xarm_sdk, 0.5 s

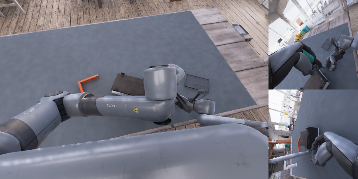R 349 -178 79, -7 99 10, 79 11 -60, 0, tips 17 40 107, 24 50 108, 6 44 71, -13 40 64. L 332 -178 259, 9 -4 -99, -70 71 -9, 25, tips 17 -26 123, 25 -67 124, 6 -68 124, -14 -61 121. Base. Camera 113 -8 690, 45 -6 -89, -12 -99 0
right.set_servo_cartesian([348.5, -177.7, 79.0, -80.8, -52.4, -3.3])
right.set_gripper_position(0)
right.move_thumb(17.0, 39.8, 107.5)
right.move_index(24.2, 49.6, 108.4)
right.move_middle(5.6, 43.6, 71.2)
right.move_ring(-13.2, 40.5, 63.5)
left.set_servo_cartesian([331.9, -178.1, 259.0, -174.7, 2.4, -135.1])
left.set_gripper_position(220)
left.move_thumb(17.3, -26.4, 123.4)
left.move_index(25.4, -67.4, 124.5)
left.move_middle(5.6, -68.3, 124.3)
left.move_ring(-13.9, -61.4, 121.3)
base.move(0.0, 0.0, 0.0)

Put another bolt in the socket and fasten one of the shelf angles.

right.set_servo_cartesian([355.5, -192.6, 84.6, -83.6, -54.9, -0.9])
right.move_thumb(17.0, 35.3, 107.5)
right.move_index(24.7, 56.1, 108.4)
right.move_middle(5.6, 43.6, 73.8)
right.move_ring(-13.2, 40.5, 65.5)
left.set_servo_cartesian([349.0, -170.4, 273.0, -175.5, 2.1, -138.6])
left.set_gripper_position(86)
left.move_thumb(23.3, -65.4, 106.4)
left.move_index(23.4, -42.9, 115.0)
left.move_middle(4.6, -54.1, 118.9)
left.move_ring(-13.9, -61.3, 121.3)
base.move(0.0, -0.1, 0.0)
